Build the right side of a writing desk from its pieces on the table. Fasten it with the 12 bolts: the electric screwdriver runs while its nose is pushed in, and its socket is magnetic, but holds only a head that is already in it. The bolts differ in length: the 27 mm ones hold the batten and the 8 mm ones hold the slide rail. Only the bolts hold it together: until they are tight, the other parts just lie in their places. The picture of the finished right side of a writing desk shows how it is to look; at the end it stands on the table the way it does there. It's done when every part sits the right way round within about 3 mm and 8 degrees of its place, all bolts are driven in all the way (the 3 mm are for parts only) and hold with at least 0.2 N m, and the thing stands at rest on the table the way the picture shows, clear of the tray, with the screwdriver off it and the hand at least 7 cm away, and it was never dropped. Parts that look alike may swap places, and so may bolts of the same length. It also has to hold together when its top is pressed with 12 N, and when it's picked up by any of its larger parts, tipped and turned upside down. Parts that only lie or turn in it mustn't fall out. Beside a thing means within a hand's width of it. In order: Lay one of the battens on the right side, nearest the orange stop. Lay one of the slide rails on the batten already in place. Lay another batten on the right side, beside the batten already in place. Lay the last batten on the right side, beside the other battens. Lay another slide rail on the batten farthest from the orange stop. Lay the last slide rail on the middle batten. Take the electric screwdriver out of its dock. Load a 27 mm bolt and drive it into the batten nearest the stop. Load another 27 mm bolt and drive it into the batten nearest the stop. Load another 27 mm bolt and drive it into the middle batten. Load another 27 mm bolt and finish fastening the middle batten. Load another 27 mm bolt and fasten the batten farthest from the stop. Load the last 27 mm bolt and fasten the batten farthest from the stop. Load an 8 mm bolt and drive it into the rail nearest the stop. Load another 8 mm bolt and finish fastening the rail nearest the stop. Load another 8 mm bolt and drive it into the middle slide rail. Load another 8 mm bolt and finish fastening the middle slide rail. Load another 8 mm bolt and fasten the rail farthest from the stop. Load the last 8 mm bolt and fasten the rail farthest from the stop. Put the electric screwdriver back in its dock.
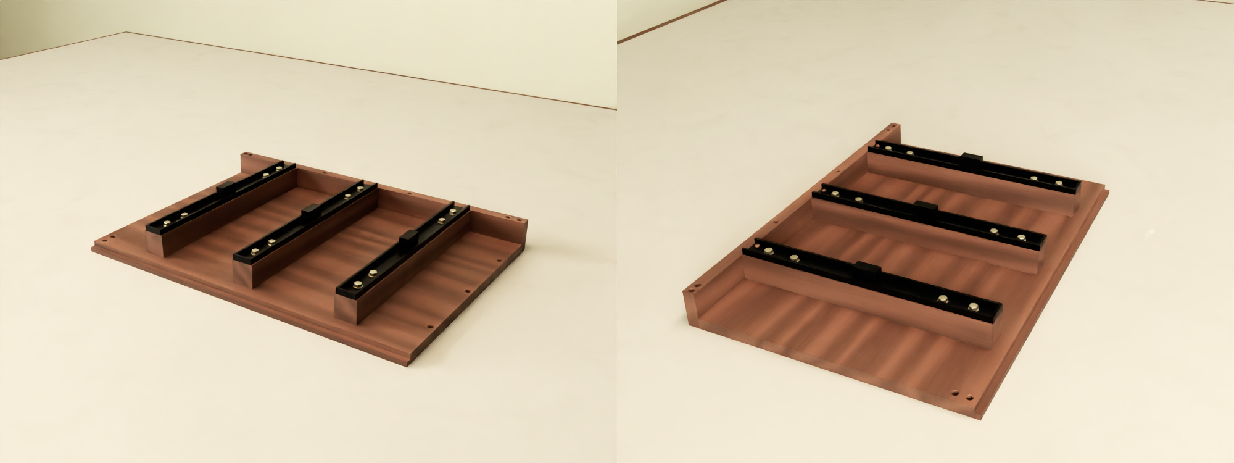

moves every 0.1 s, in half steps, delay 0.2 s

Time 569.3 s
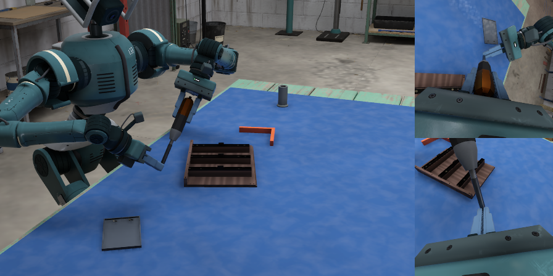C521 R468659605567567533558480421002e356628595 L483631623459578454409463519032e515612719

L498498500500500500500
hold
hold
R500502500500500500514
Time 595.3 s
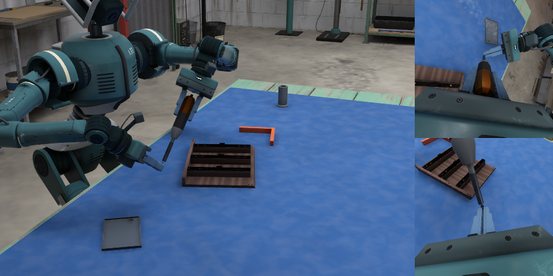C521 R468659605567567533558480421002e356628595 L484630624458578454409462517032e515610720

L496498499506486509500
R500498500 L498498498513470518500
L500496498523454528500
L500496500529440538500
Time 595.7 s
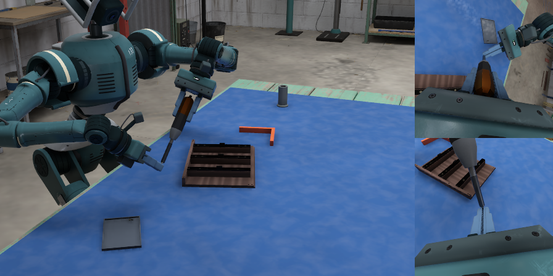C521 R468659605567567533558480421002e355628595 L483630623458578454409464522032e515610719

L498498500529436540500
L500500500530436542500
L500500500532434541500
L500500500534430543500
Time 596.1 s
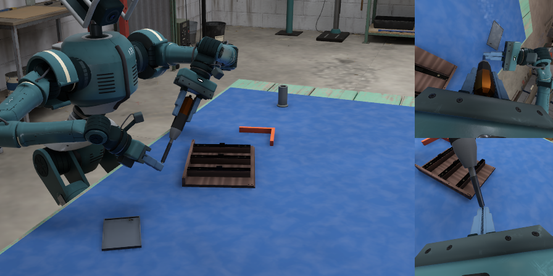C521 R468658605567567533558480421002e356628595 L482630623458577453422443476032e515608720

L500498502534428543500
L500498500529438538500
L500498500516464522500
hold
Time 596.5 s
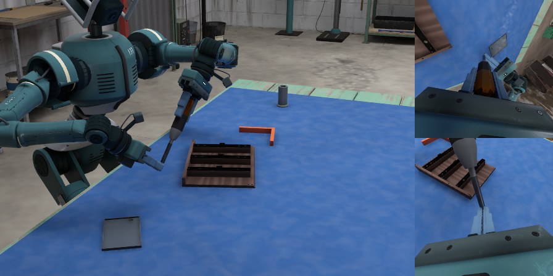C521 R468659605567567533558480421001e356628595 L482630624459576450468437429032e516607721

hold
L500498500500500500500
hold
hold
